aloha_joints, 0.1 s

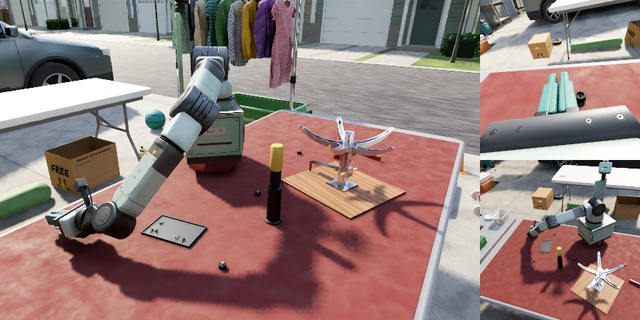R joints 99 96 -42 60 -31 61 -48, -462 -395 47, -79 57 -24, 58 81 1, 6. Camera -134 -1239 548, 18 90 -40, 98 -19 1
[1.733, 1.676, -0.739, 1.056, -0.542, 1.062, -0.829, 0.06]

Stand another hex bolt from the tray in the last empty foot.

[1.734, 1.686, -0.737, 1.045, -0.540, 1.065, -0.825, 0.00]
